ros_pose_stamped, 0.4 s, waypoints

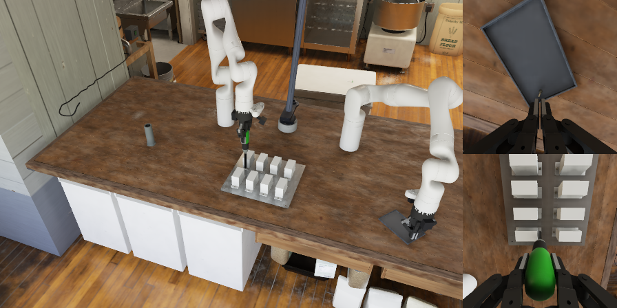R 403 -95 199, -1 1 -100, 100 -2 -1, 34. L 581 632 45, 0 0 -100, -40 91 0, 2. Camera 1689 368 1190, -72 -30 -62, -36 93 -3
right_pose: {position: {x: 0.4034, y: -0.0954, z: 0.1986}, orientation: {x: -0.715, y: -0.699, z: -0.001, w: 0.006}}
right_gripper: {position: 0.0342}
left_pose: {position: {x: 0.5809, y: 0.6319, z: 0.0448}, orientation: {x: -0.206, y: 0.979, z: -0.001, w: 0.001}}
left_gripper: {position: 0.0020}

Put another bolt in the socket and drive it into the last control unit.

right_pose: {position: {x: 0.4033, y: -0.0955, z: 0.1939}, orientation: {x: -0.716, y: -0.699, z: -0.004, w: 0.006}}
right_gripper: {position: 0.0245}
left_gripper: {position: 0.0060}
